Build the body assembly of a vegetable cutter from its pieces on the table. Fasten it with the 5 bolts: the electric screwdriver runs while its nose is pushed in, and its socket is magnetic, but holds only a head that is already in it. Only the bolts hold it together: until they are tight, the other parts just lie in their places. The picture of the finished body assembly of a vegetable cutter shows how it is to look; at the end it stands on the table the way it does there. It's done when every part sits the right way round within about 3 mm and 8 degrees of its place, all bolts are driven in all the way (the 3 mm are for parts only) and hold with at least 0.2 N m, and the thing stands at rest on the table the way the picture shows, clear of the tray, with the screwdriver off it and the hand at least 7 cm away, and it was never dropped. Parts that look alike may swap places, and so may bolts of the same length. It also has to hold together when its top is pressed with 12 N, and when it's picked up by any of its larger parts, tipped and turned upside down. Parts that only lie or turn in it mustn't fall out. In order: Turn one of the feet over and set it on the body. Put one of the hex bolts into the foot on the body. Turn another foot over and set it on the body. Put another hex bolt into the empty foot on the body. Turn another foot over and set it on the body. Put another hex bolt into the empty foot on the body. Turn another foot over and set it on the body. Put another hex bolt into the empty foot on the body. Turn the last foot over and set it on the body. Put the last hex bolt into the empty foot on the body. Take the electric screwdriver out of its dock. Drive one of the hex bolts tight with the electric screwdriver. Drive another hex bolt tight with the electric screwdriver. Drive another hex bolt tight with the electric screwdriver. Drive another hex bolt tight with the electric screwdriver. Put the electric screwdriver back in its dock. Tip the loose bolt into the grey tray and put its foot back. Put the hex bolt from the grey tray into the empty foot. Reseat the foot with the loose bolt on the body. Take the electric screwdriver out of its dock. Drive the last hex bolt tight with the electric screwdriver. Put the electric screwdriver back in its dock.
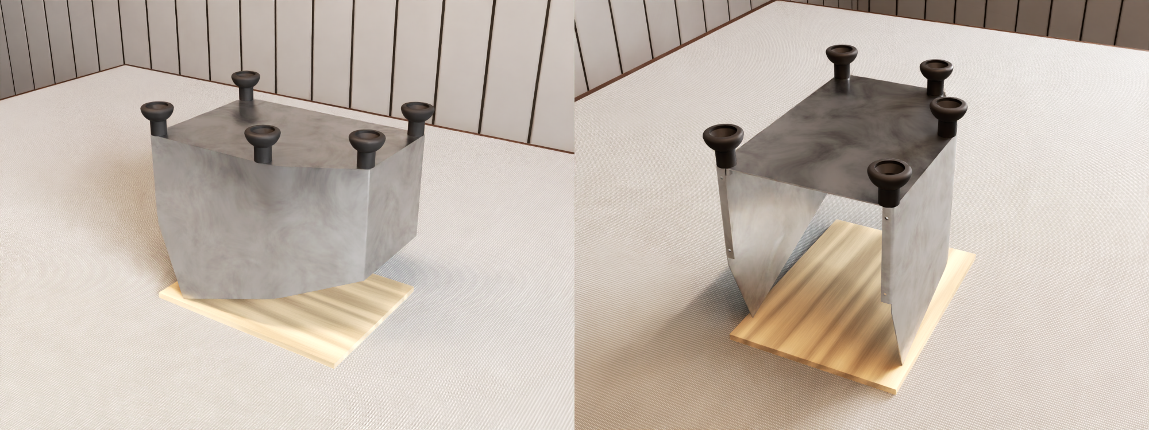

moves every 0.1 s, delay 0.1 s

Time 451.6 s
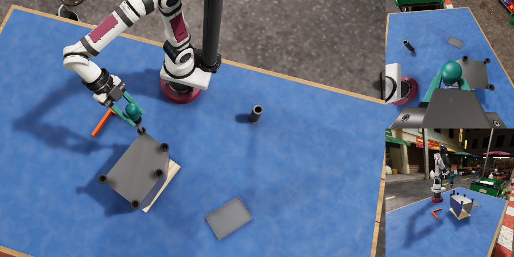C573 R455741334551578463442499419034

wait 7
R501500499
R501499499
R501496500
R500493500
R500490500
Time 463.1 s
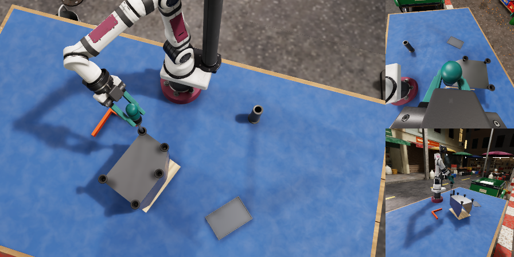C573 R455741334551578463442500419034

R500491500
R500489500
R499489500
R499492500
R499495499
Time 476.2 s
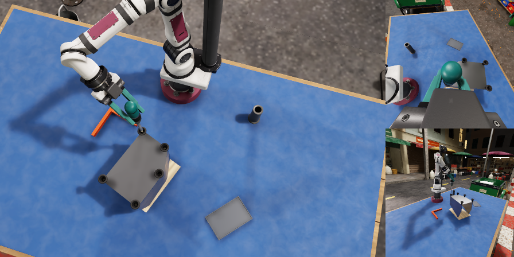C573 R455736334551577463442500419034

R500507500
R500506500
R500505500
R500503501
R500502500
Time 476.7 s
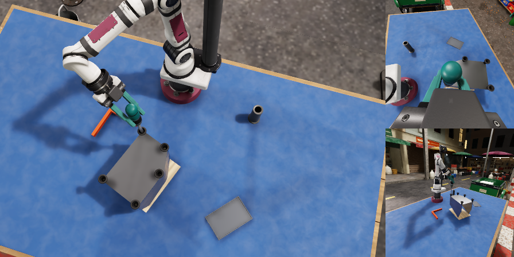C573 R455740334551577463442500419034

hold
hold
hold
hold
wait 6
R500498500
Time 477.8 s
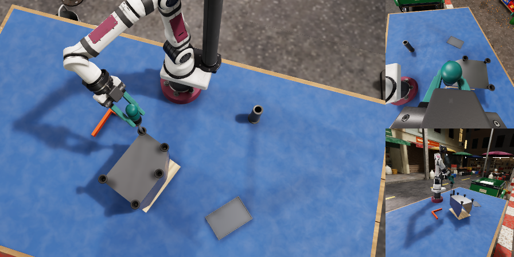C573 R455741334551578463442500419034

R500497500
R499497501
R498498502
R498499502
R499500501
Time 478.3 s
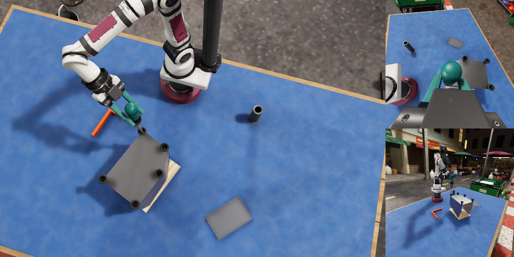C573 R455740334551577463442500419034

R500501500
R500502500
hold
hold
R500501500
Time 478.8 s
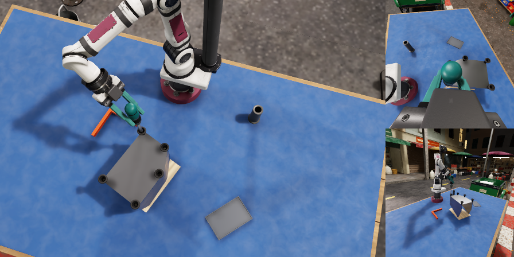C573 R455741334551577463442500419034

R501501499
hold
R501500499
R501500499
R501500499
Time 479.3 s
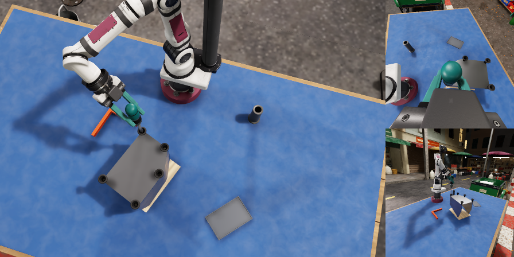C573 R455741334551578463442500419034

R501500498
R502500498
hold
R502500499
hold
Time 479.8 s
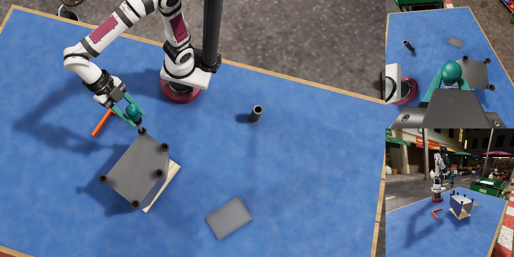C573 R455741333551578464442500419034

hold
R501500499
hold
hold
hold
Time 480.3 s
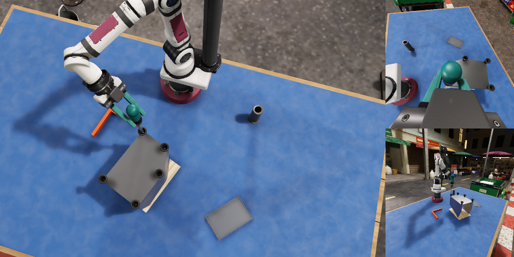C573 R455741333551578464442500419034

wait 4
R501501499
R501502499
hold
R501502499
R501502500
R501502500
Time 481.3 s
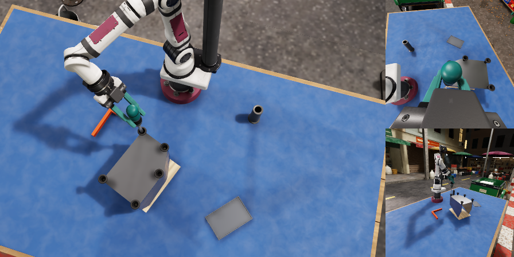C573 R455741333550578464442500419034

hold
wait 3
R501501499
R501500499
R501499499
R501499499
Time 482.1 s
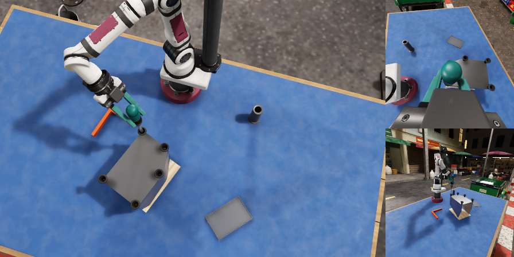C573 R455741333551578464442500419034

R501499500
hold
hold
hold
hold
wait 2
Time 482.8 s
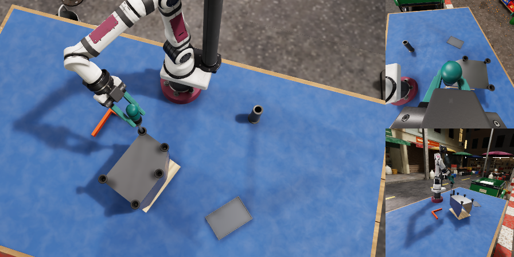C573 R455741334551578463442500419034

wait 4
R500499499
R500498499
R500495500
R500492500
R500490500
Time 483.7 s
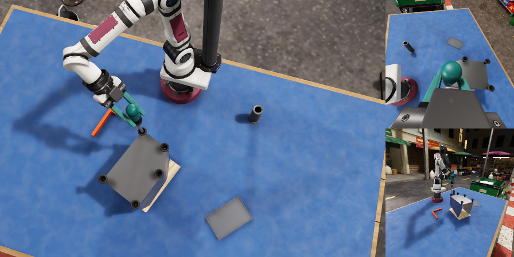C573 R455740333551577463442500419034

R500489500
R499490500
R499493500
R499496500
hold
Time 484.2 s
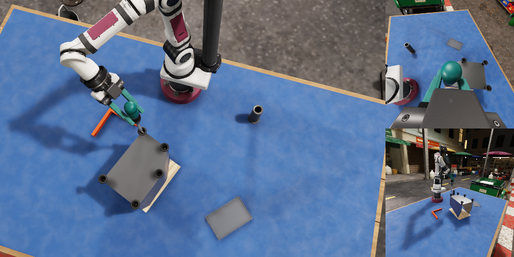C573 R455735333551577463442500419034

hold
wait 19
R500501500
R501505501
R501508501
R501508501
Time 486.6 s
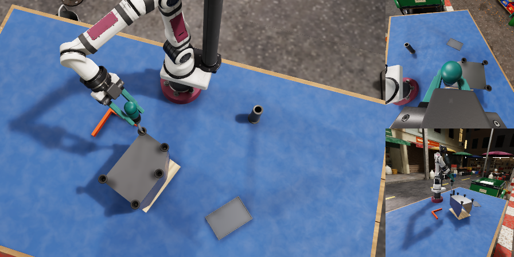C573 R455736334551577463442500419034

R500507500
R500506500
R500505500
R500503500
R499502500
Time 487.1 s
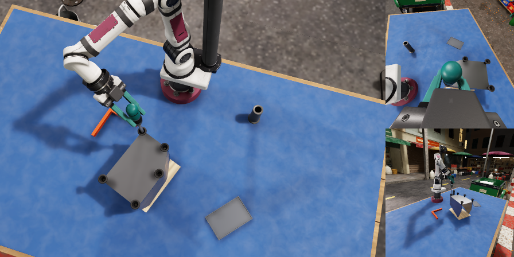C573 R456741334551577463442500419034

hold
hold
R501500500
hold
hold
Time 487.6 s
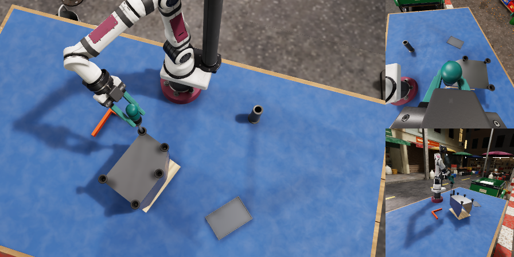C573 R455741334551578463442499419034

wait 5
R501501499
R502502499
hold
R502502499
R502503499
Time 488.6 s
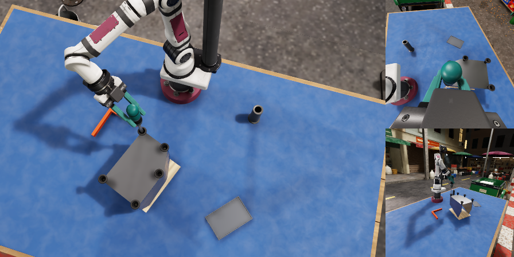C573 R455741334550578463442499419034

R502503499
R501503500
R500503500
R500503500
R500503500
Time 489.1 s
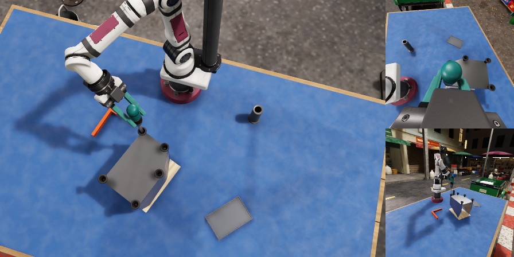C573 R455742334550578463442499419034

R500503500
R500503500
hold
R500503500
hold
hold
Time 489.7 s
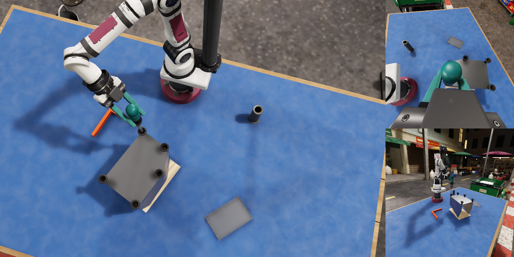C573 R455742334551577463442500419034

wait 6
R500501500
R500500500
R500500500
hold
hold
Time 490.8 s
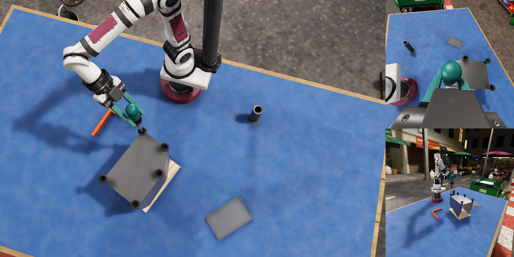C573 R455741334551577463442500419034

R501502500
R501503500
R501504499
R500505499
hold
R500504500
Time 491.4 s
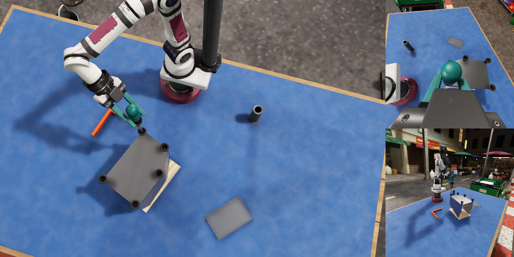C573 R455742334551578463442500419034

hold
R501504500
hold
hold
hold
hold
R501503500
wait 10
R500502500
R500501500
R500499500
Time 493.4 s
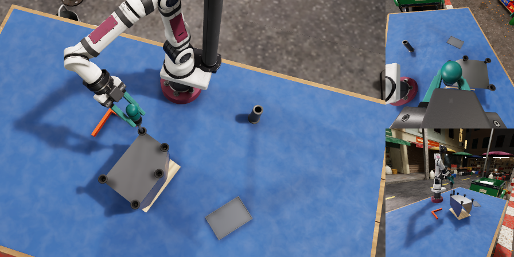C573 R455742334551577463442499419034

R500495499
R500491499
R501487499
R501486499
R500489499
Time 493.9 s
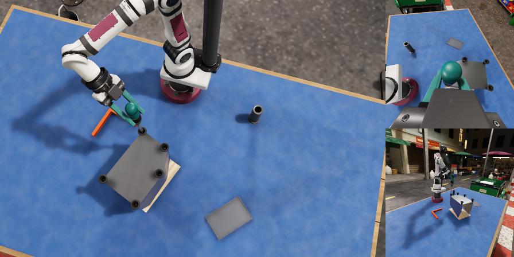C573 R455738334551578463442500419034

R500494500
R501497501
hold
R500499500
hold
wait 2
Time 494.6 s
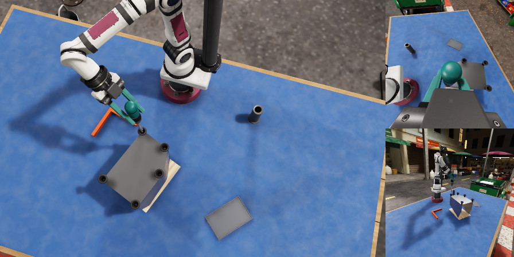C573 R456735334551577463442500419034

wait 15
R500501500
R499505500
R499508500
R500508500
R500507501
R499505501
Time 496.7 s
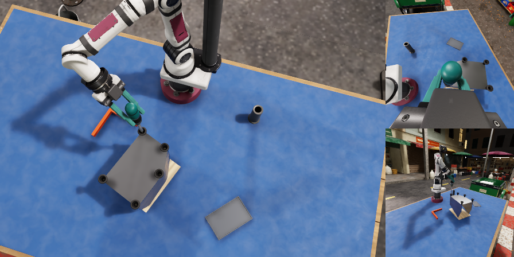C573 R455739333552577463442500419034

R500504500
R500504500
hold
R500501500
hold
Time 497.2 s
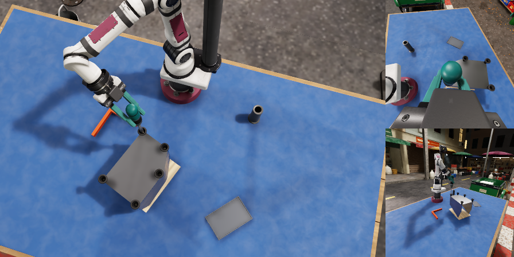C573 R455741334551578463442500419034

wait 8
R501501499
R501502499
R502502499
R502503499
R502503499
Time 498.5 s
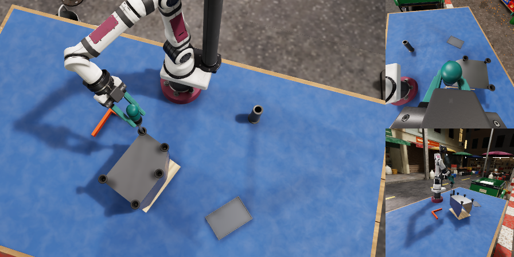C573 R455741334550578463442500419034

R501503499
R501503500
R500503500
R500503500
R500503500
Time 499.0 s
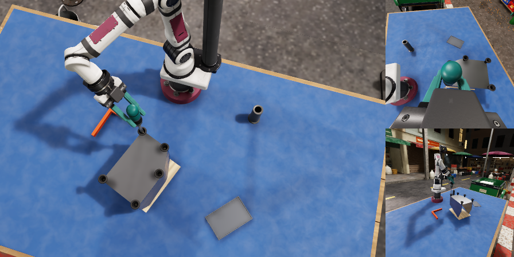C573 R455742334551578463442500419034

R500503500
R499503500
hold
hold
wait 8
R500501500
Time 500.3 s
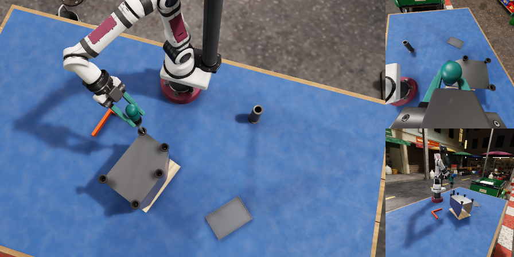C573 R455742334552577463442500419034

R500500500
R500500500
hold
hold
R501502499
R501503499
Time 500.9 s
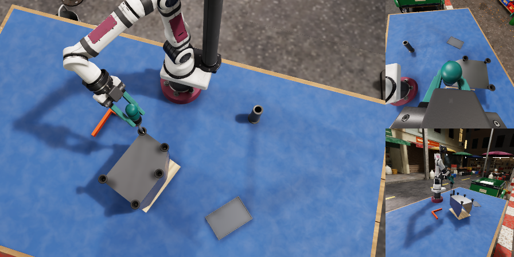C573 R455741334551577463442500419034

R500505500
R500505500
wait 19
R500503500
R500502500
R500499500
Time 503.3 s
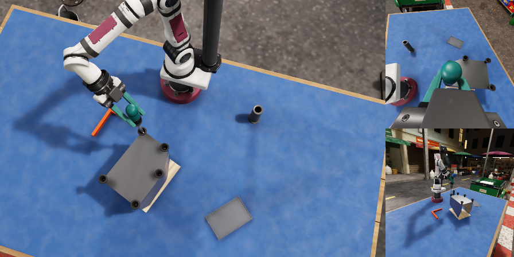C573 R455742334551577463442500419034

R500495500
R501491500
R501488499
R501487499
R500489499
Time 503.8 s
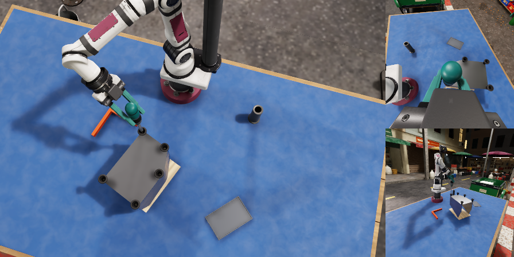C573 R455738334551578463442500419034

R500493499
hold
hold
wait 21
R500500501
R501503501
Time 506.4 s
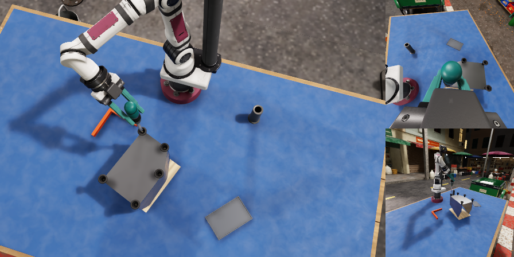C573 R455736333551577463442500419034

R501506500
R500508500
R500507500
R500506500
R499505501
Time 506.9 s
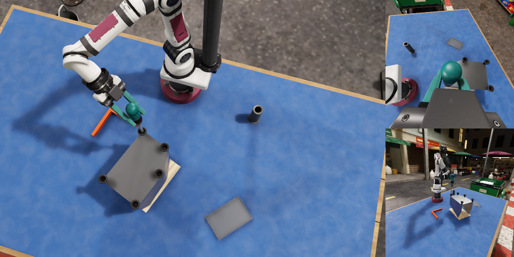C573 R456739333551577463442500419034

R500503501
R500502500
hold
hold
hold
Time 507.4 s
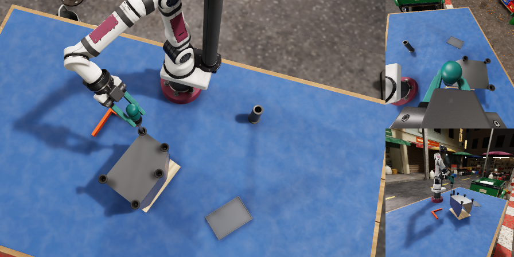C573 R455741334551578463442499419034

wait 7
R500498500
R500496500
R499497501
R498498502
R498500502
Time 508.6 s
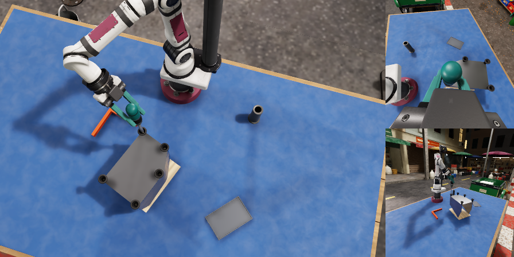C573 R455740334551577463442500419034

R499501501
R500501500
R500501500
R500501500
hold
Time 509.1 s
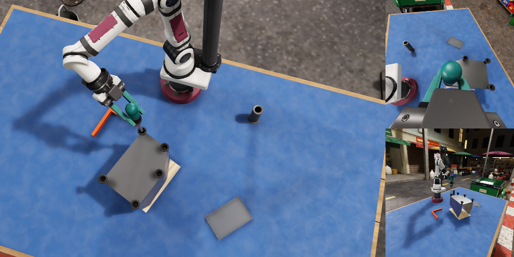C573 R455741334551577463442500419034

R500501500
R500501499
R501500499
R502500499
hold
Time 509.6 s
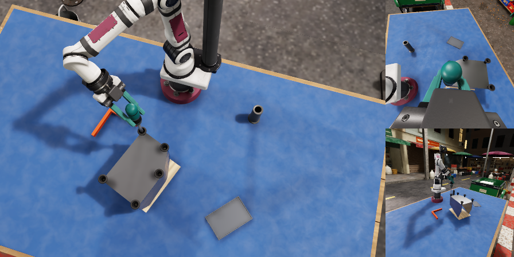C573 R455741334551577463442500419034

R501500499
R502500498
hold
R502500499
R502500499
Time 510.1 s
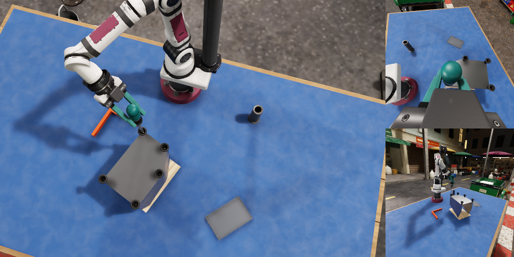C573 R456741334550578464442500419034

hold
hold
R501500499
hold
hold
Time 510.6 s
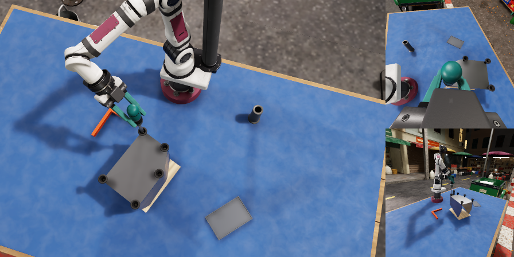C573 R456741333550578464442500419034

R501500499
hold
hold
hold
hold
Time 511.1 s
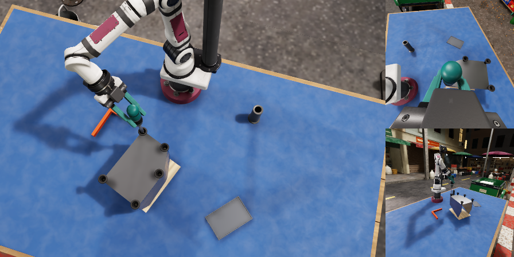C573 R456741333551578464442500419034

R501501500
R501502500
R501503499
hold
R501502499
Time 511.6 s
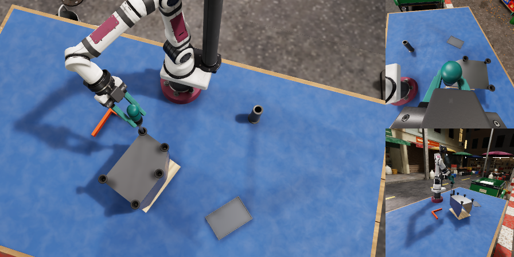C573 R456741333550578464442500419034

hold
hold
R501501500
hold
hold
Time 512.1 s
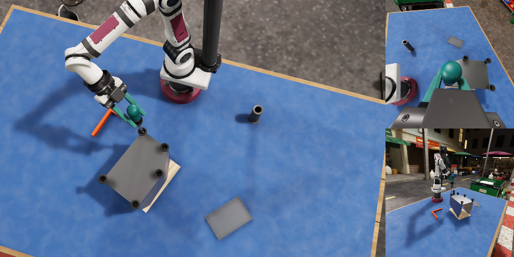C573 R456741333550578464442499419034

R501500499
hold
R501499499
hold
R501499500
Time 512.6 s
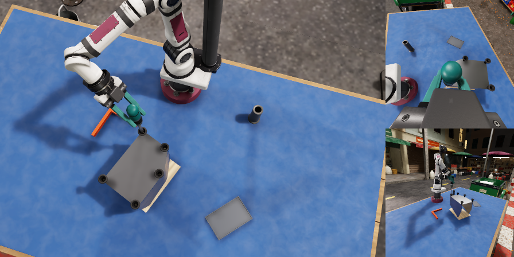C573 R456741333551578464442500419034

hold
hold
hold
hold
hold
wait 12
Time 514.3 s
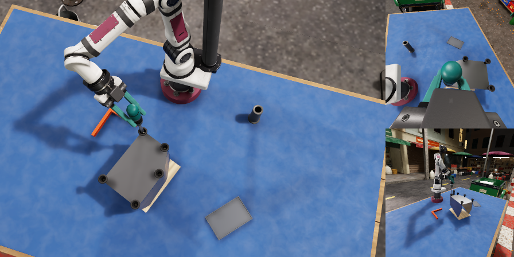C573 R456741334551578463442500419034

hold
hold
hold
hold
hold
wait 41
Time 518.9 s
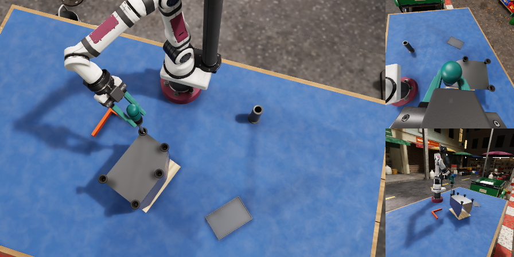C573 R456741334551578463442500419034

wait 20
R500499499
R500497500
R500494500
R500492500
R500490500
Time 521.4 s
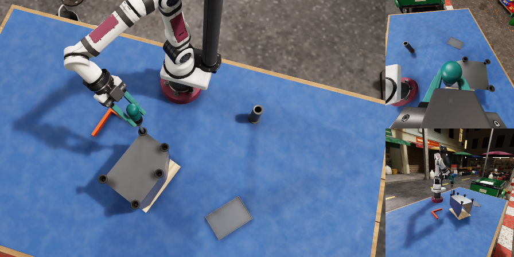C573 R456740333551577463442500419034

R500489500
R500491500
R500495500
hold
R500499500
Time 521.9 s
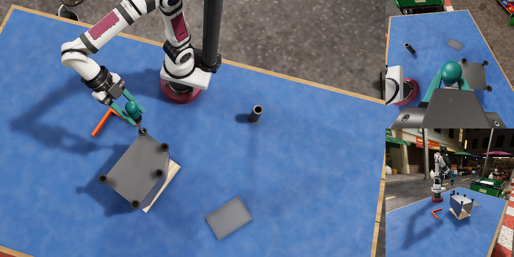C573 R456736333551577463442500419034

hold
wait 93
R500501500
R499504500
R498507501
R498507502
